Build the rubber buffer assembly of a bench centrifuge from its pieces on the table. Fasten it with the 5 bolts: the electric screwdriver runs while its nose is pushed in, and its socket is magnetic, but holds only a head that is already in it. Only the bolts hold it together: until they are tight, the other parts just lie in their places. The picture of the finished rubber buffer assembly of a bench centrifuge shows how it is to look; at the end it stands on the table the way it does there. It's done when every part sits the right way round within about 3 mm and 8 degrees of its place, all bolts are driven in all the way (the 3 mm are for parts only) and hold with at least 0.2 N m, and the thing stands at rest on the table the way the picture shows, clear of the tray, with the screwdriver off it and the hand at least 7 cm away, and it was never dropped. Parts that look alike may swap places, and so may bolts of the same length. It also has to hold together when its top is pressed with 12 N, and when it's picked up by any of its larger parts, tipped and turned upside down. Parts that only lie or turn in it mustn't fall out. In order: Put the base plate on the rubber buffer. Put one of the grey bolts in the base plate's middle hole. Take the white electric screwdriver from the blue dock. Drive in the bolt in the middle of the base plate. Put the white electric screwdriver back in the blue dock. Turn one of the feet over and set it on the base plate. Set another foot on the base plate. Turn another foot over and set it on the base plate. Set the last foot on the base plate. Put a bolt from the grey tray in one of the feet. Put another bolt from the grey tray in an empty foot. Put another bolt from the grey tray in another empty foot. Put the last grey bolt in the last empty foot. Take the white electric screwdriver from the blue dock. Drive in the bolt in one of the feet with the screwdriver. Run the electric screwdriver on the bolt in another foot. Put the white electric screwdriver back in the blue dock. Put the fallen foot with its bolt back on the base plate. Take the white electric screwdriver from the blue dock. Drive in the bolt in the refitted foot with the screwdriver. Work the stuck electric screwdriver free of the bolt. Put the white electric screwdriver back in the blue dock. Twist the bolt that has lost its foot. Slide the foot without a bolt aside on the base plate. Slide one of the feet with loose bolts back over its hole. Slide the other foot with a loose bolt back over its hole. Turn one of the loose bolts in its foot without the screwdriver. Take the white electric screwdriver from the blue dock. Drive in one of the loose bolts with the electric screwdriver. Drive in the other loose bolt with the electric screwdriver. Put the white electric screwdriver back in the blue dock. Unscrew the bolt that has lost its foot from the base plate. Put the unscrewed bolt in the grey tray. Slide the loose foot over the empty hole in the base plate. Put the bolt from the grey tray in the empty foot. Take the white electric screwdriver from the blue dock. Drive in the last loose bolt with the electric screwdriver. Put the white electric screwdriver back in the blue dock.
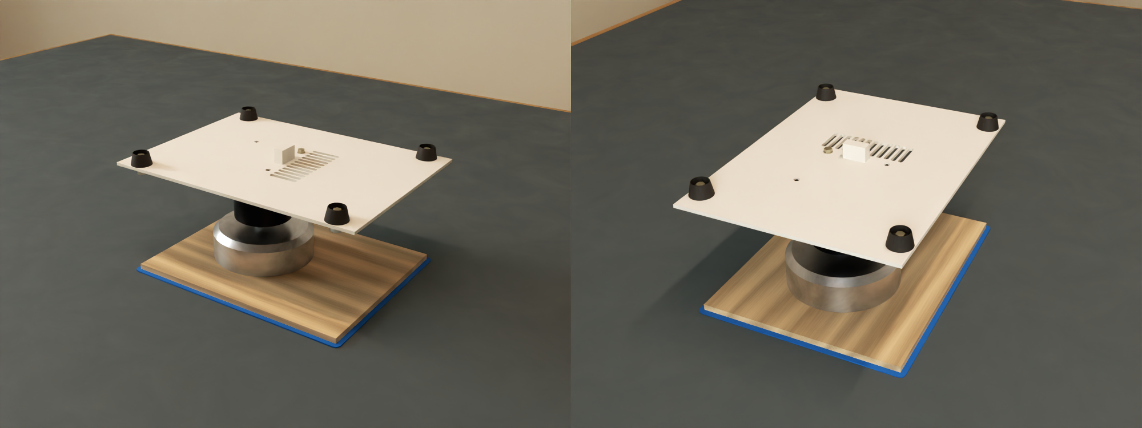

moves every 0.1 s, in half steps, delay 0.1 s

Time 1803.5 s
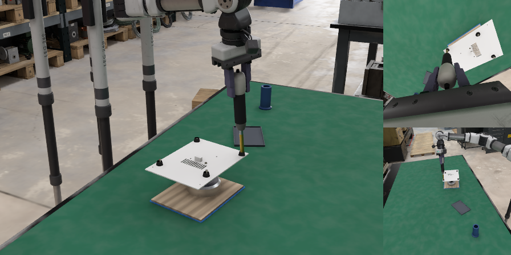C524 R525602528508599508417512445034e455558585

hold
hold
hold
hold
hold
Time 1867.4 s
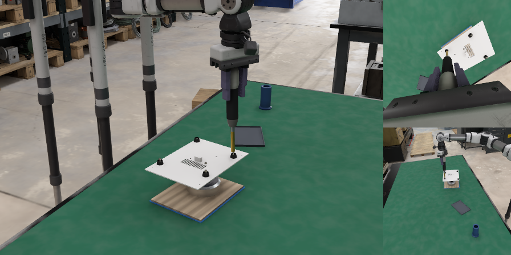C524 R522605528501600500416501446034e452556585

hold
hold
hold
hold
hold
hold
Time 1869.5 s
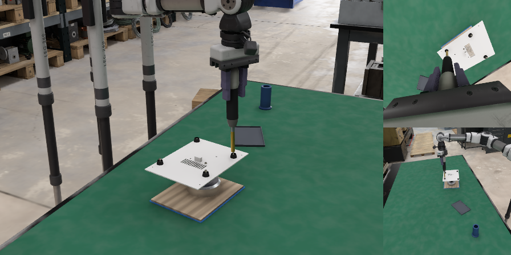C524 R522605528501600500416501446034e452556585

hold
R500498500502500501500
R501498496503500502500
R504498495503500502500
R504498495503500502500
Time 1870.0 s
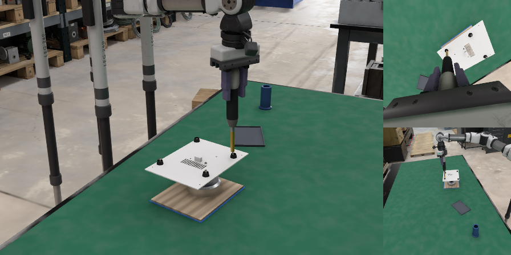C524 R522605527500600502416501446034e455556585

R504498495505500504500
R504498495505500504500
R504498495502500504500
hold
hold
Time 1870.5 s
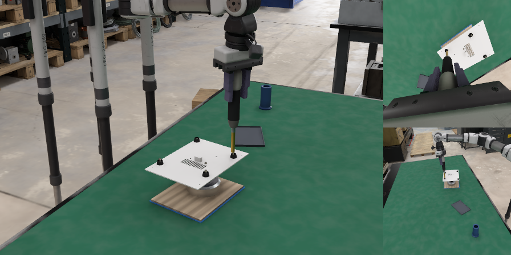C524 R523605526497600504416500446034e459556585

R500496500
hold
hold
hold
hold
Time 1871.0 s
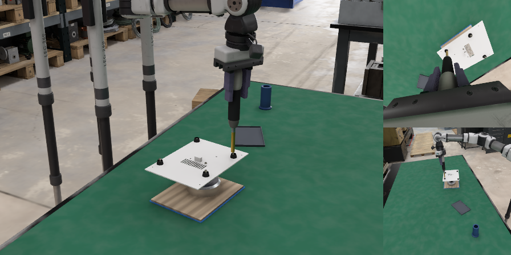C524 R523605526497600504416500446034e459556585

hold
hold
hold
hold
R502500501
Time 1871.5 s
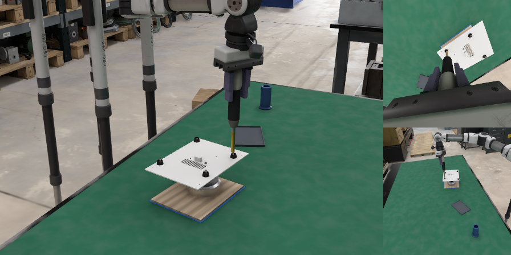C524 R523605526497600504416500446034e459556585

hold
hold
R500500500
hold
R499502502
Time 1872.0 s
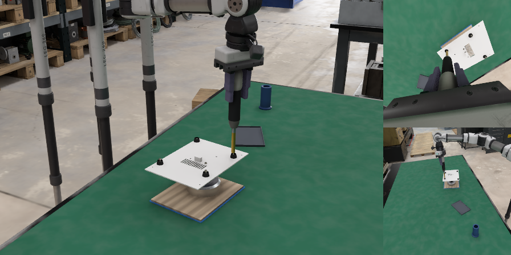C524 R523605526497600504416500446034e459556585

hold
R500498500
hold
R500498500
hold
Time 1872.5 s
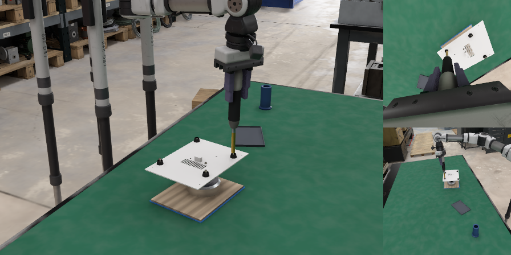C524 R523606526497600504416500446034e459556585

hold
hold
hold
hold
hold
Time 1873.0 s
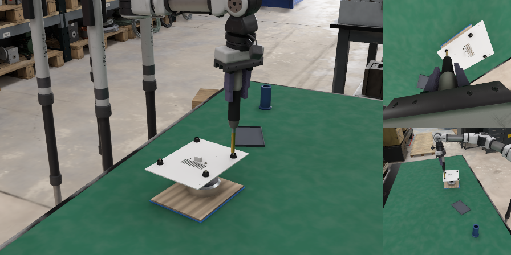C524 R523605526497600505416500446034e459556585

hold
hold
hold
hold
hold
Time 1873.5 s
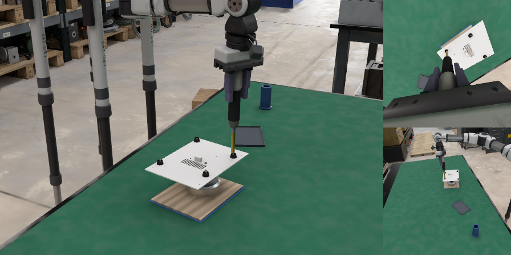C524 R523605526497600504416500446034e459556585

hold
hold
hold
hold
hold
hold
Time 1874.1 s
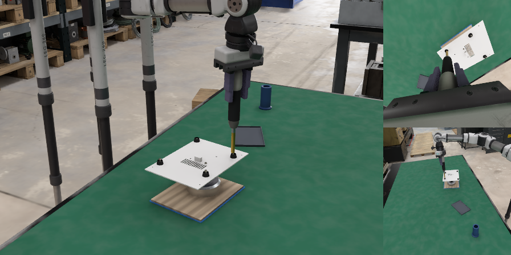C524 R523605526497600504416500446034e459556585

hold
hold
hold
hold
hold
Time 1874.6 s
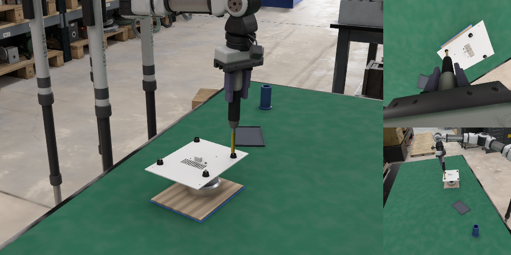C524 R523605526497600504416500446034e459556585

hold
hold
hold
hold
hold
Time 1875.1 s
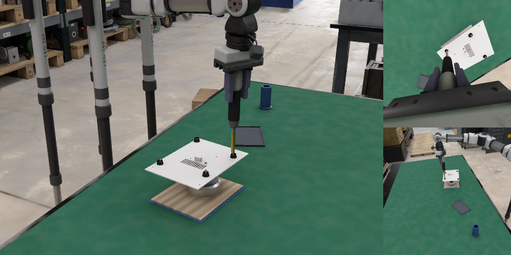C524 R523605526497600505416500446034e459556585

hold
hold
hold
hold
hold
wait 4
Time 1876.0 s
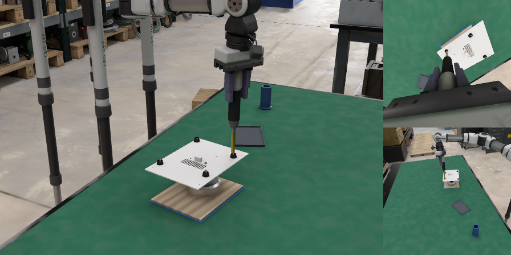C524 R523605526497600504416500446034e459556585

hold
hold
hold
hold
hold
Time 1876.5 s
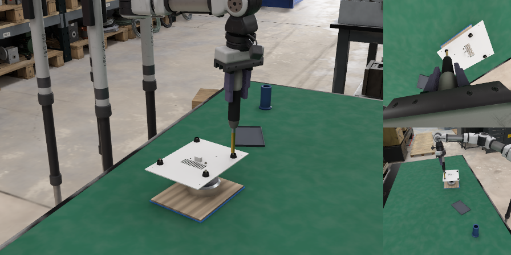C524 R523605526497600505416500446034e459556585

hold
hold
hold
hold
hold
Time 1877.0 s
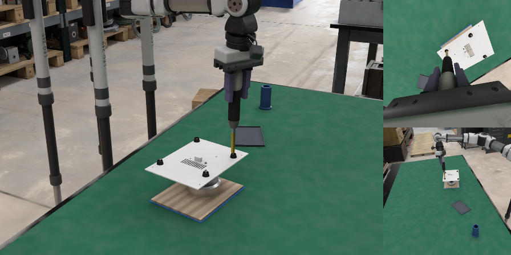C524 R523606526497600505416500446034e459556585

hold
hold
hold
hold
hold
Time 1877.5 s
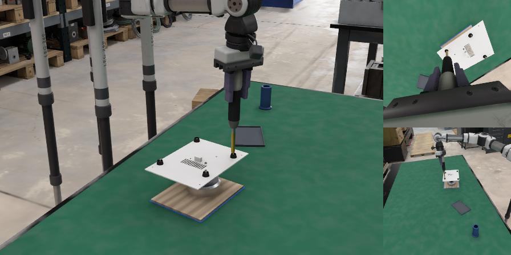C524 R523605526497600504416500446034e459556585

hold
hold
hold
hold
R499496502
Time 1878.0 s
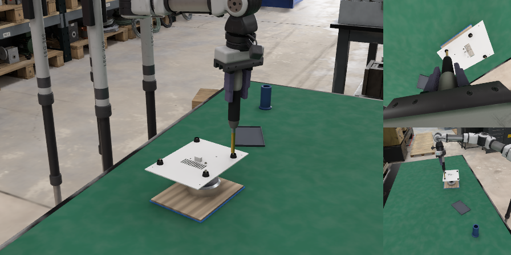C524 R523605526497600504416500446034e459556585

R499494502
R499492502
R502492501
R500490500
R500488500
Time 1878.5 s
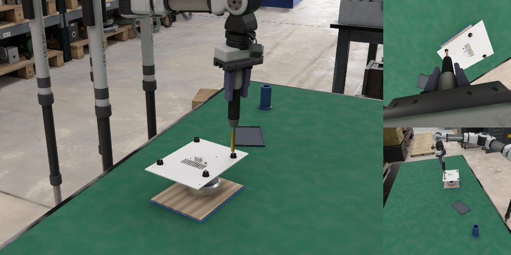C524 R523604527497600504416500446034e459556585

R498486499
R500486500
R498486499
R499488502
R499490502
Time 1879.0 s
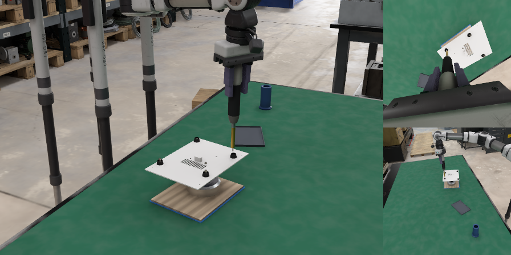C524 R523602526497600504416500446034e459554585

R499492502
R500494500
hold
hold
hold
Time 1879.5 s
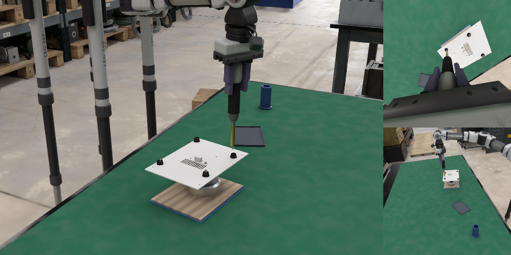C524 R523601526497600504416500446034e459554585

hold
hold
hold
hold
hold
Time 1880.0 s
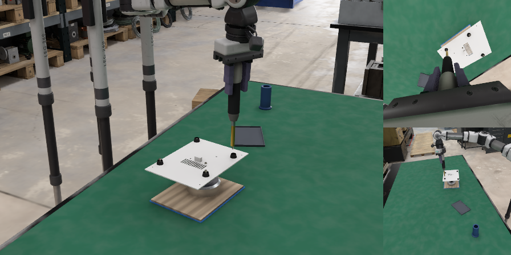C524 R523601526497600504416500446034e459554585

hold
hold
hold
hold
hold
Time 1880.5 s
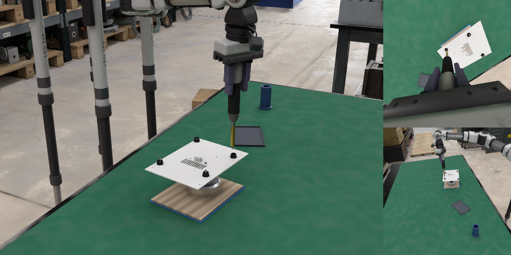C524 R523601526497600504416500446034e459554585

hold
hold
hold
hold
hold
hold
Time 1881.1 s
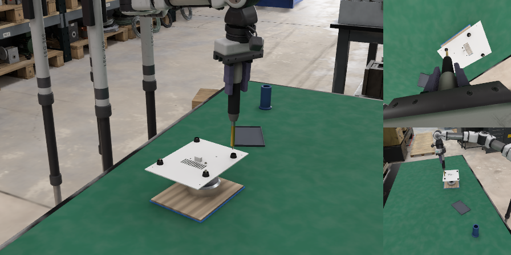C524 R523601526497600504416500446034e459554585

hold
hold
hold
hold
hold
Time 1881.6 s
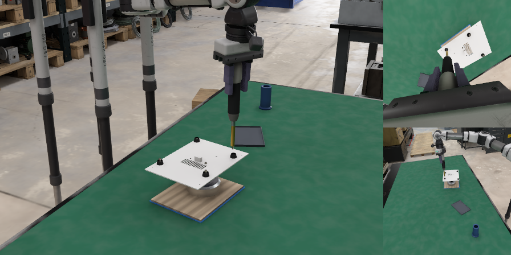C524 R523601526497600504416500446034e459554585

hold
hold
hold
hold
hold
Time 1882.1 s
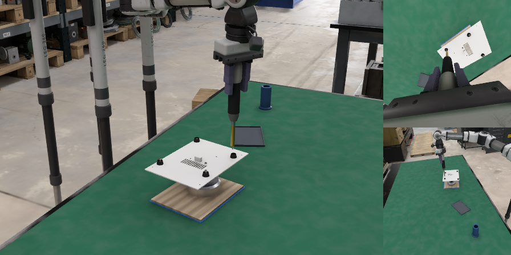C524 R523601526497600504416500446034e459554585

hold
hold
hold
hold
hold
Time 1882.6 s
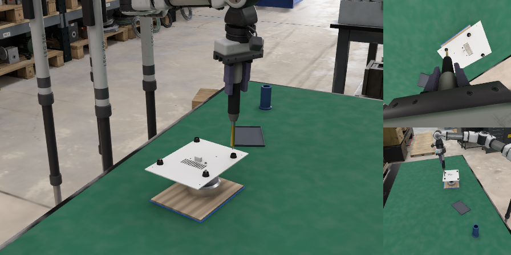C524 R523601526497600504416500446034e459554585

hold
hold
hold
hold
hold
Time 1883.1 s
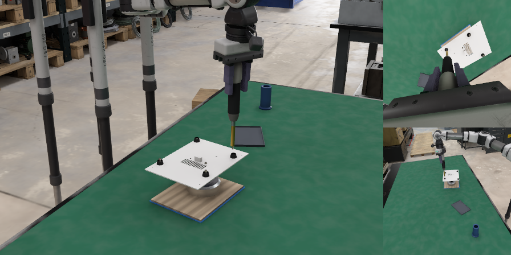C524 R523601526497600504416500446034e459554585

hold
hold
hold
hold
hold
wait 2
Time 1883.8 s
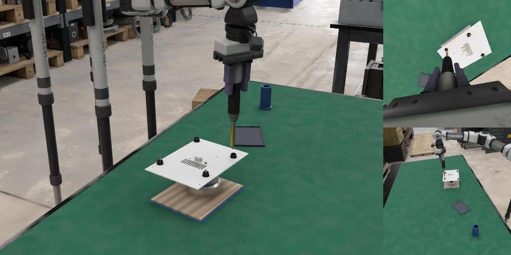C524 R523601526497600504416500446034e459554585

hold
hold
hold
hold
hold
hold
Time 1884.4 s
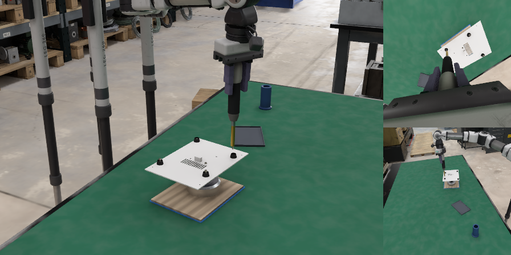C524 R523601526497600504416500446034e459554585

hold
hold
hold
hold
hold
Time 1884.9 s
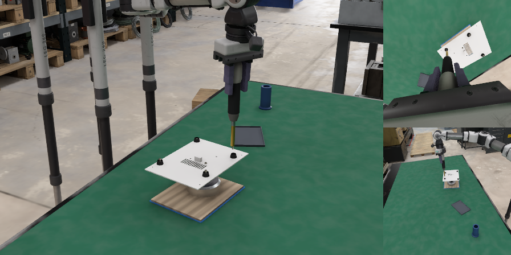C524 R523601526497600504416500446034e459554585

hold
hold
hold
hold
hold
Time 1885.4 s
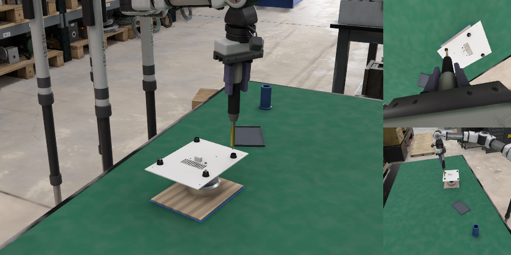C524 R523601526497600504416500446034e459554585

hold
hold
hold
hold
hold
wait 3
